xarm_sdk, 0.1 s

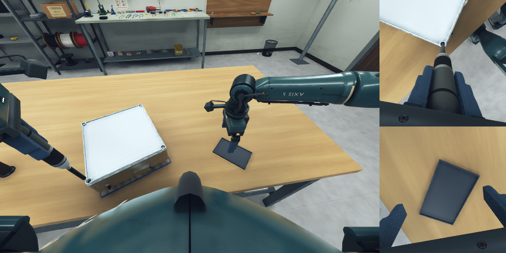R 431 -145 117, 0 -1 -100, 100 0 0, 110. L 265 310 295, -1 0 -100, -76 -65 0, 29. Base. Head 0 48. Camera 108 0 531, 67 0 -74, 0 -100 0
right.set_servo_cartesian([431.1, -144.6, 117.4, -179.9, 0.4, 90.2])
right.set_gripper_position(850)
left.set_servo_cartesian([264.9, 309.9, 294.7, 179.7, 0.4, -49.7])
left.set_gripper_position(227)
base.move(0.0, 0.0, 0.0)
head.move(0.0, 47.9)

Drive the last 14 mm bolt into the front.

right.set_servo_cartesian([431.1, -144.7, 117.4, -179.9, 0.3, 90.2])
left.set_servo_cartesian([264.9, 309.9, 293.7, 179.8, 0.4, -49.7])
left.set_gripper_position(119)
base.move(0.1, 0.0, 0.0)
